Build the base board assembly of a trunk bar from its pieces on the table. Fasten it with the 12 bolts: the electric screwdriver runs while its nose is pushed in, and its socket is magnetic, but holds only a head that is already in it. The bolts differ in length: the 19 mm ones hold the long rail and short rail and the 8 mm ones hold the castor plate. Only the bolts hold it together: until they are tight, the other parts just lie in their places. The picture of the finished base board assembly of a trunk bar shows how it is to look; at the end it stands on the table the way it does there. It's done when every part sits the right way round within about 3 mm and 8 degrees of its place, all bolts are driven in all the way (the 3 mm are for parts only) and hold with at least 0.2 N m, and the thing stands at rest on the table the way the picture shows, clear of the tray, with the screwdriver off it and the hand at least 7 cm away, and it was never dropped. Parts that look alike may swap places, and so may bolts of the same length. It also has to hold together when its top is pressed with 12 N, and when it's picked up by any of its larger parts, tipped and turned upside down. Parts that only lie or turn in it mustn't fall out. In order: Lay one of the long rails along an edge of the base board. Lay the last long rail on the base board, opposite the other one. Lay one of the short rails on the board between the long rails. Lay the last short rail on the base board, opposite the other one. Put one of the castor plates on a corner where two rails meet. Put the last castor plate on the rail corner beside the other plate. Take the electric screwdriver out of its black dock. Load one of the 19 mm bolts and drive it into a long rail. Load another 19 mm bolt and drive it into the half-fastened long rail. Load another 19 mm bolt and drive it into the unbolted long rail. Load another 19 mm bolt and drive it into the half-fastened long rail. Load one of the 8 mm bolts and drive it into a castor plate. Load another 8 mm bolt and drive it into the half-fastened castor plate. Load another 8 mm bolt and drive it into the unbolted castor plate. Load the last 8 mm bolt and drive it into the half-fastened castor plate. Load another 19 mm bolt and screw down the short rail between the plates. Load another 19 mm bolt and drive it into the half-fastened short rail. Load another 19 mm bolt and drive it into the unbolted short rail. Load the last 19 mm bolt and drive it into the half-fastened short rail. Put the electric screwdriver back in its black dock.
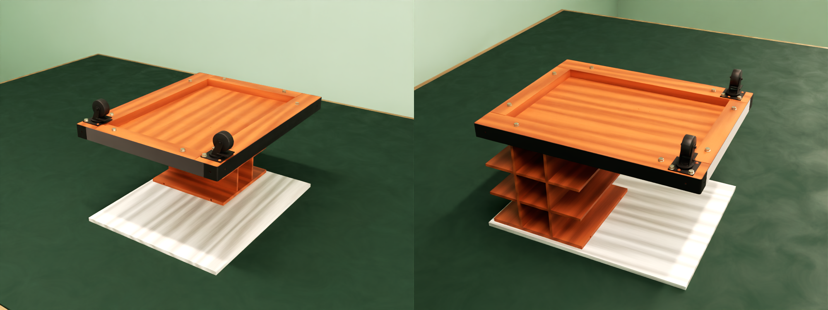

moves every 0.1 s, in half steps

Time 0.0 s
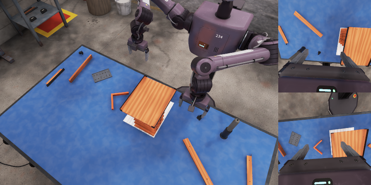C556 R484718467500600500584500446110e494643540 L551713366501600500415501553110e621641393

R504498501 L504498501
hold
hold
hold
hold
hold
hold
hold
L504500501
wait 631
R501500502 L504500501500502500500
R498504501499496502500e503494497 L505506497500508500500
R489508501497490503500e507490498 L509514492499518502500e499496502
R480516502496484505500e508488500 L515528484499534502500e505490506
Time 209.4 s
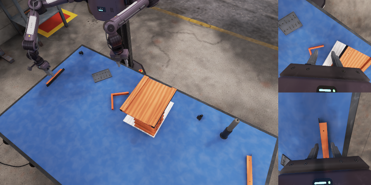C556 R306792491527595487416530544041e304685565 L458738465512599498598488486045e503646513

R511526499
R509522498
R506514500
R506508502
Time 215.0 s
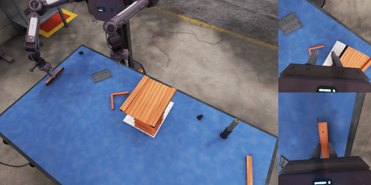C556 R307793491527595487415530544024e304687564 L458738465512599498598488486045e503646513

R501432502
R502432501502502501500
R511430497511512503500
R523426494520526508500
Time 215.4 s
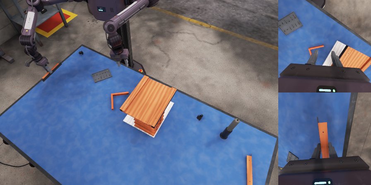C556 R308778491525596489417528549024e303681567 L458738466512599498598488486045e503646513

R533420489527538514500e525462451
R540418485534546519500 Le493502496
R545420482536554519500e559448413
R549424481533558521500e575434412
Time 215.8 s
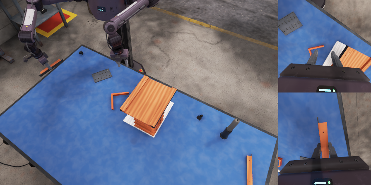C556 R316762487513599505437504578024e310672555 L458738466512599499598487486045e503647513

R549420475527558523500e583432418
R551430478520560523500e589446427
R552438474512562522500e585454440
R553450470504564520500e575464454
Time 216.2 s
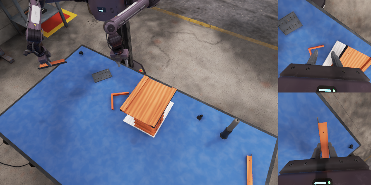C556 R326746481501598518480483596024e326658542 L458738466512599498598488486045e503647514

R556464467495564515500e553474470
R558478465488564511500
R557488465484562506500
R550498467480556502500
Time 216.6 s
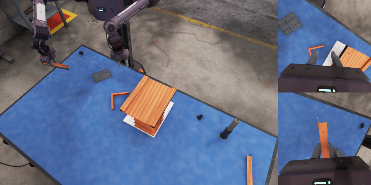C556 R338741473499599511528490595024e332655539 L458738466512599498598488486045e503646513

R539500474481544501500
R525498485485530500500
R514498494492516500500
hold
